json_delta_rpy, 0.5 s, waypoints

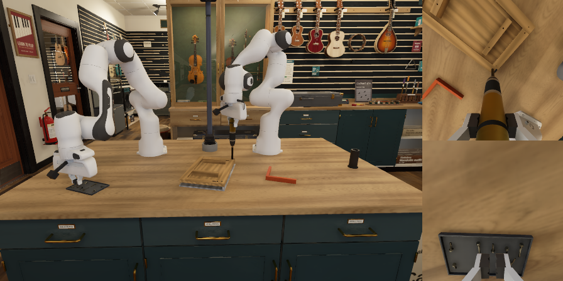R 556 -558 46, 0 0 -100, -36 -93 0, 7. L 289 114 228, 0 0 -100, -91 -40 0, 31. Camera 1476 -18 463, -97 2 -26, 2 100 -1

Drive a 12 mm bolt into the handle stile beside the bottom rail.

{"right": {"position": {"x": 0.8, "y": 0.2, "z": 0.1}, "rotation": {"roll": 0.0, "pitch": -0.1, "yaw": -0.1}, "grip": 0.11}, "left": {"position": {"x": 0.4, "y": -0.4, "z": -4.9}, "rotation": {"roll": -0.2, "pitch": 0.1, "yaw": 0.1}, "grip": 0.00}}
